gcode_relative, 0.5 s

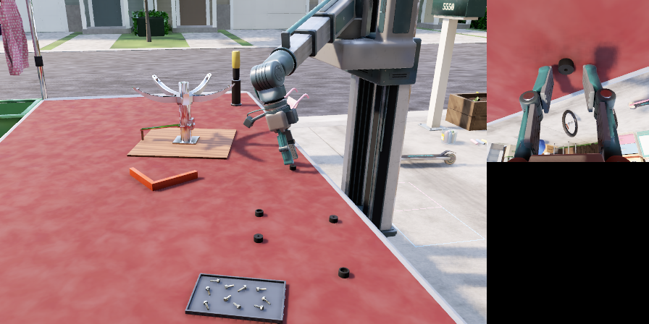R 440 582 36, -26 18 -95, -55 -84 -1, 32. Base. Camera 786 1658 456, -18 -91 -36, -98 20 0

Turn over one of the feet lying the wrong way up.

G91 G1 X-0.2 Y-0.3 Z-1.2 A0.0 B0.0 C0.1 S32.2
